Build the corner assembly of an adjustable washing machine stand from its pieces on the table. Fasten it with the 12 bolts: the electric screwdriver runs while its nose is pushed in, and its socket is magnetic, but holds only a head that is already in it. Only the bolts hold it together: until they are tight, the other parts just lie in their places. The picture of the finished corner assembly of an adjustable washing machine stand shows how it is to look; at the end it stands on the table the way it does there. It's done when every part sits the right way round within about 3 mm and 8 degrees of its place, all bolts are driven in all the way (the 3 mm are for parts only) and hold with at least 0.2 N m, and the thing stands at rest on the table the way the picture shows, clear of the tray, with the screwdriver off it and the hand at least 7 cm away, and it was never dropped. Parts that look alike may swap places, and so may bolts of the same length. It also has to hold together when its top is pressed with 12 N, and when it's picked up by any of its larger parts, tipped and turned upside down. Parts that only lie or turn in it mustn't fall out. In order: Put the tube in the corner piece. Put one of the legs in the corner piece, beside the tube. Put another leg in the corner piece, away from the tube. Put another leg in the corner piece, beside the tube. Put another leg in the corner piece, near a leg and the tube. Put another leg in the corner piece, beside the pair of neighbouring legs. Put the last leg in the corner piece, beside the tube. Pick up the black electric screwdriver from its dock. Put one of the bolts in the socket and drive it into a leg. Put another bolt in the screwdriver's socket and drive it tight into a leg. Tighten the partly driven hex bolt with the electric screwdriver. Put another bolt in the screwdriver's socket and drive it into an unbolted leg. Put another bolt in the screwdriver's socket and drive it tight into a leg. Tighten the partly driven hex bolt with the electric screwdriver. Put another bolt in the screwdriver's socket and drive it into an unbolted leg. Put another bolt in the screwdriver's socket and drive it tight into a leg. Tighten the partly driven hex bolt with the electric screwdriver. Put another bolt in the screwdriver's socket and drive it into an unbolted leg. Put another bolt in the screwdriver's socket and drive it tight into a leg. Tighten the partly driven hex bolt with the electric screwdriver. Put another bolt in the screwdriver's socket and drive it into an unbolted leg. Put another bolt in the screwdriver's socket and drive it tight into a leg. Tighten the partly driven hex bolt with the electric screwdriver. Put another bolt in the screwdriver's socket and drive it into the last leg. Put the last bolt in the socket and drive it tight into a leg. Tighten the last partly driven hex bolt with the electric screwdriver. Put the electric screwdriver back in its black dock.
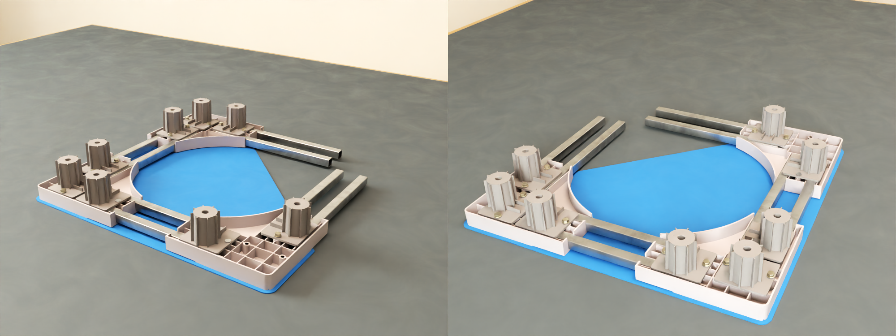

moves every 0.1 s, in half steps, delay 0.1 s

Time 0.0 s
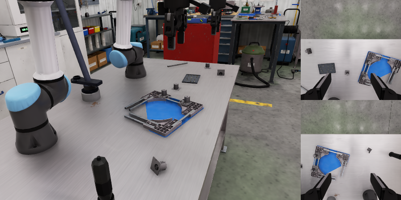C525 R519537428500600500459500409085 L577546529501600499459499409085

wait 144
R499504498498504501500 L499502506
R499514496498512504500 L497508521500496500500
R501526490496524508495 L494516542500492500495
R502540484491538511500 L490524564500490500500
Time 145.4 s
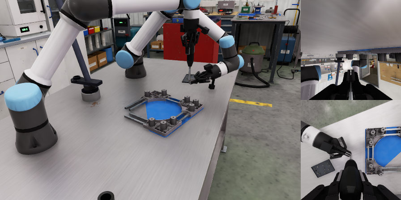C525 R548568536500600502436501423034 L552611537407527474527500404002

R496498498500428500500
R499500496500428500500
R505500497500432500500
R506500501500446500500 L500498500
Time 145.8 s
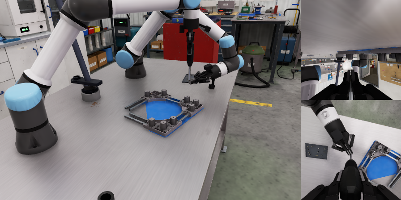C525 R548568536499600502493501400034 L552611537407527474527500404002

R499500506500466500500
R495500503500510500500
R496500498500554500500
R499500496501578502500
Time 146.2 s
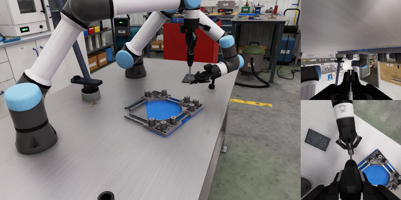C525 R548568536499600501502501400034 L552611537407527474527500404002

R503500498501584502500
R504500502498580501500
R501500504497578499500
R498500504499580498500
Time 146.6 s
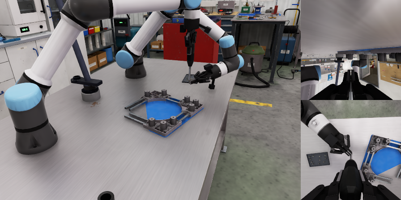C525 R549569536499600501444501417034 L552611537407527474527500404002

R498500501502578499500
R500500500500574500500
R502498499500572500500
R500496500500548500500
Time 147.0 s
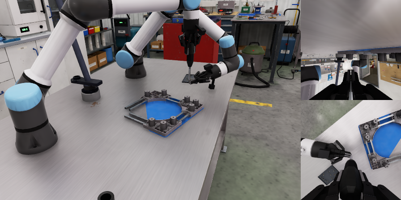C525 R548569537501600501410501456034 L552611537407527473527500404002

R500496500500518500500
hold
hold
hold
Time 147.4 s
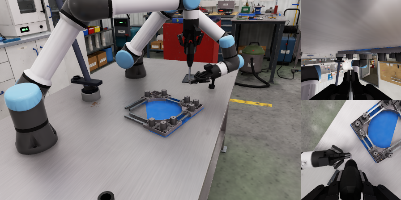C525 R549569537501600501403501477034 L552611537407527474527500404002

R500498500
R500500500
R500502500
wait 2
L500498500498500501514
L500500500500500500509
R500498500 L500500500500500500500
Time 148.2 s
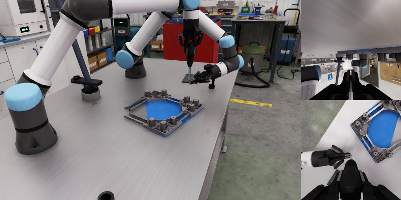C525 R549569537501600501403501477034 L552611537407527473527499404017

hold
hold
hold
hold
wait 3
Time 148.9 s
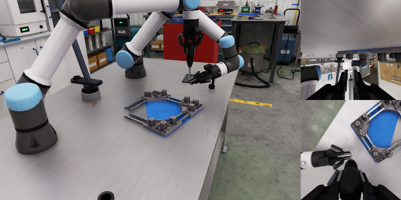C525 R549569537501600501403501477034 L552611537407527473527499404015

hold
hold
hold
hold
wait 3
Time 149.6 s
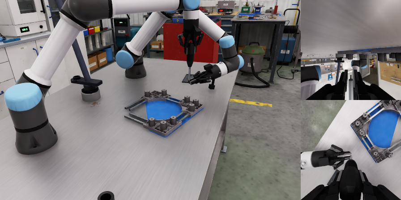C525 R549569537501600501403501477034 L552611537407527473527499404015

hold
hold
hold
hold
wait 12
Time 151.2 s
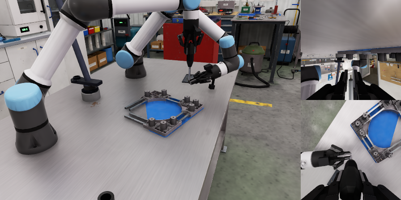C525 R549569537501600501403501477034 L552611537407527473527499404015

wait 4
R500496500
R498484497500498500500 L515496504
R493472493 L530492509499500498500
R473478477499492498500 L534490518491504489500
R450492457500482500500 L532492527482508481503
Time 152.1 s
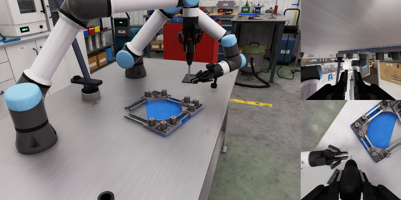C525 R546566534501600501404501474034 L557609539408529474526496404015

R434502441500478500500 L518498531471512471503
R432508435500476500500 L502504535466516463495
R446510433498476501500 L496506537463520459500
R462510432498476501500 L494506538465524458500
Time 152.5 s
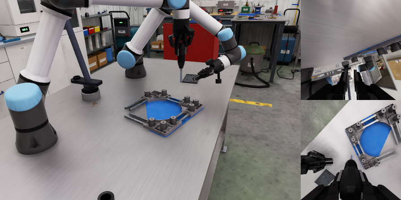C525 R534567522501600502409502459034 L559610546413543475513471405013

R487508430498476501500 L493506536465526458500
R509508427498474501500 L493504536468528459500
R533512423498474501500 L493506536470530458500
R551512425500476500500 L493508533471532459503
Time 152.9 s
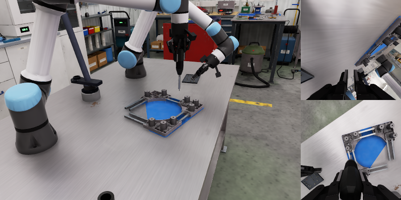C525 R534570504501600501420501440034 L557611555427564477478446419014

R553516431500478500500 L495506532473534460500
R549520441500482500500 L495506532475536459493
R534526461500488500500 L494506535476538461500
R517530479500492500500 L496508537479540461500
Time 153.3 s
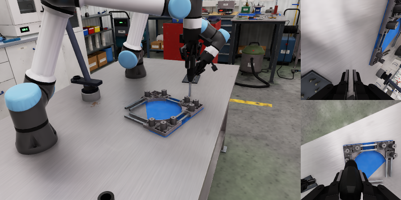C525 R543574492500600502428501430034 L556612561441578480446443438011

R509530492 L496508537482542462500
R503532498 L493506536484544462500
R500520500 L493506536487544463500
L496506537487546463500
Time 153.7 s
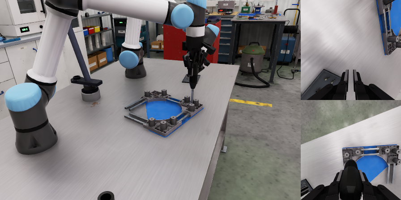C525 R545581491500600502430501429034 L555614569459590485416456468010

L496506537491546465503
L493504536494548466500
R500498500 L493504536496548464496
L494504535498548465500
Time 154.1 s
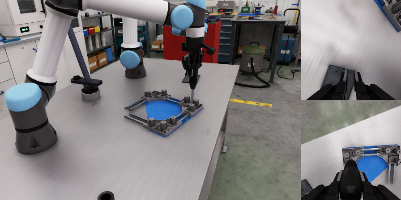C525 R545581491500600502430501429034 L554615577479597490402480503013

L496508529502544470500
L496514527503536476500
L498524516503522483500
L499530506503510493500
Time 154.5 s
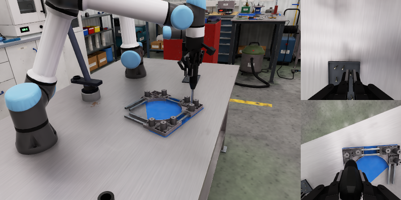C525 R545581491500600502430501429034 L553617584498600494406500533007

L498522501
L500508500
hold
R500498500 L500500500
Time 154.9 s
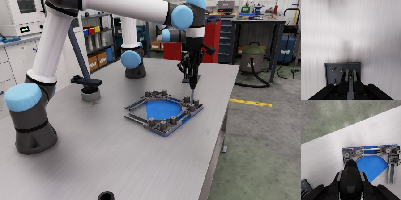C525 R545581491500600502430501429034 L553621584499600495406501535007

hold
hold
hold
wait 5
R498502501
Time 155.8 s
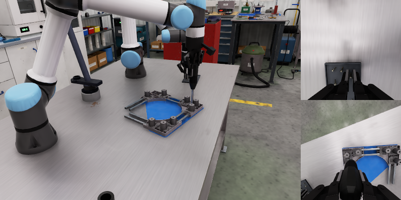C525 R545582491500600502430501429034 L553621584499600495406501535007

R499504503
R501504502
R500504500
hold
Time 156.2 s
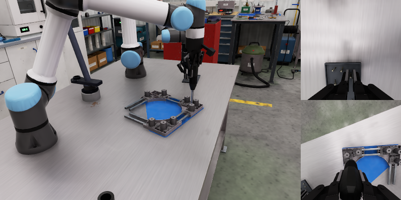C525 R545583491500600502430501429034 L553621584499600495406501535007

R500500500
R500500500
hold
R502500499
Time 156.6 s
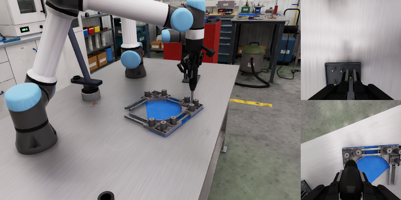C525 R545584491500600502430501429034 L553621584499600495406501535007

R502500499
R502502499
hold
R500502500
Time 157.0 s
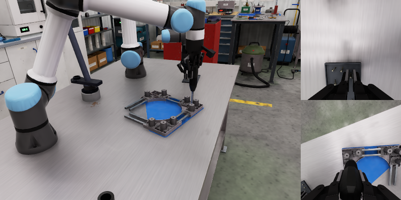C525 R545584491500600502430501429034 L553621584499600495406501535007

hold
R498502501
R500498500
R500498500
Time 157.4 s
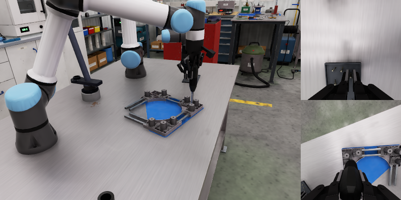C525 R545584491500600502430501429034 L553621584499600495406501535007

hold
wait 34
R500500500 L500504500
R498502501 L499512503
R498504501 L499514503
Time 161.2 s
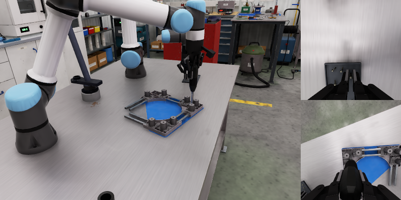C525 R545584491500600502430501429034 L553622584499600495406501535007

R500508500 L501512502
L501512502
R500508500 L500510500
L500506500
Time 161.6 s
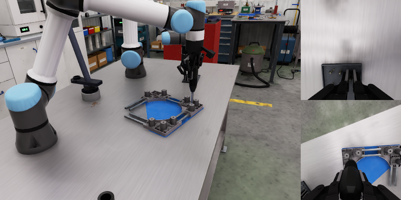C525 R545585491500600502430501429034 L553625585499600495406500535008

hold
hold
L500506500500500500492
hold
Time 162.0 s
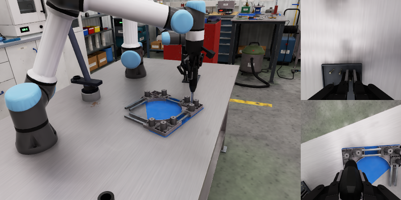C525 R545585491500600502430501429034 L553625585499600495406501535008

hold
R499506498
hold
hold
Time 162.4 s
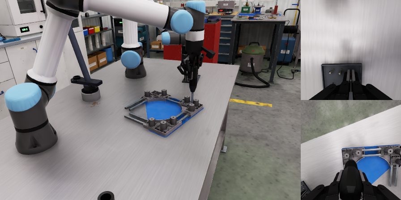C525 R545585491500600502430501429034 L553625585499600495406500535002

R500506500
L500496500
L500484500
R500504500 L500480500
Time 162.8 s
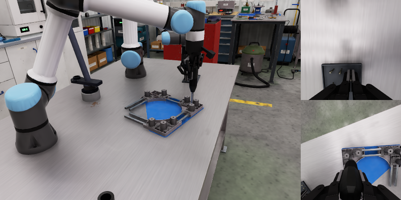C525 R545585491500600502430501429034 L553624585499600495406501535002

R500500500
hold
hold
hold
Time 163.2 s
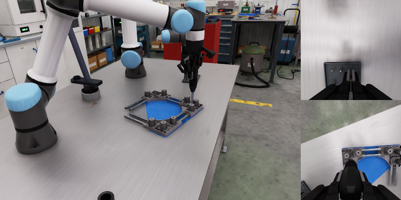C525 R545585491500600502430501429034 L553622585499600495406501535002

R500502500
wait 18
R500490500 L500490500
R498470501 L500472500498498501500
R499444510500504500500 L503464493497488507500
R499424524500510500500 L505466482498476516500
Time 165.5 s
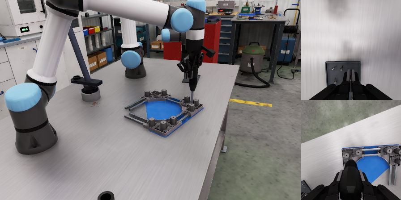C525 R545581491500600502430501429034 L553618585498600494406500533002

R496424548500516500500 L504480473499464524500
R493428572500524500500 L502490467499454532500
R492446589498532501500 L502498463502452535500
R492464597500534500500 L503500462504452536500
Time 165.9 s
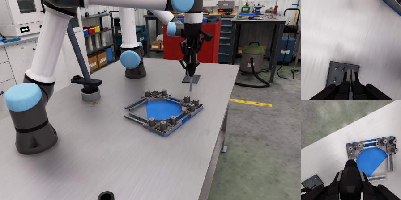C525 R544565503500600501420501440034 L554614578482598491402482505002

R490484600500534500500 L503498462507450536500
R488498602500534500500 L503496462509452535500
R493508591502530499500 L503496462512454536500
R502512575502524499500 L503498462514454539500
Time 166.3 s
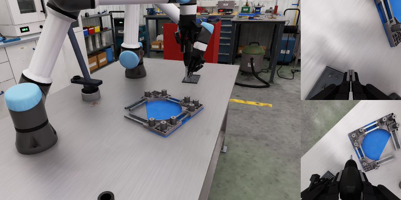C525 R541563523500600501408500461034 L554614571463592487412461473002

R514512553502516499500 L503498462517456539500
R526512528 L502498463518458538500
R525508512502502499500 L502498463521458539500
L504498463524460539500
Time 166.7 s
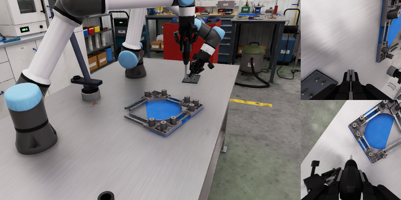C525 R544565535501600501404501473034 L555613562444581482440446441002

R502498499500500500500 L506498462527464540500
L504498463528466542500
R500498500 L504500463530466542500
L504498463530468542500
